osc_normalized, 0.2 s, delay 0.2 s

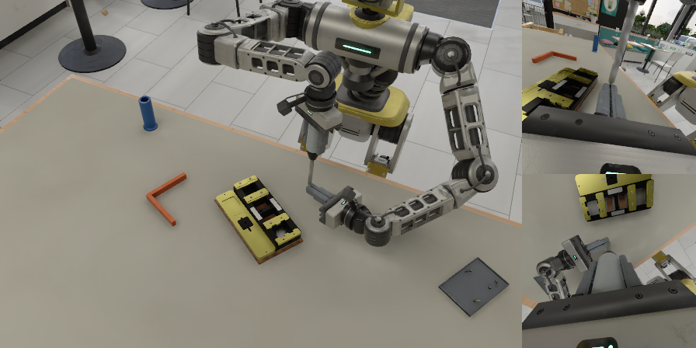R 379 0 1025, 0 0 -100, -50 -87 0, 38. L 383 10 866, -34 -93 -13, -94 34 0, 2. Base. Camera 1163 249 1799, -61 -30 -74, -45 89 0

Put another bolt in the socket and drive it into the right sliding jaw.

[0.000, 0.001, -0.017, 0.000, 0.000, 0.000, 0.50, 0.000, 0.002, 0.001, -0.011, 0.005, 0.000, 0.99, 0.000, 0.000, 0.000]
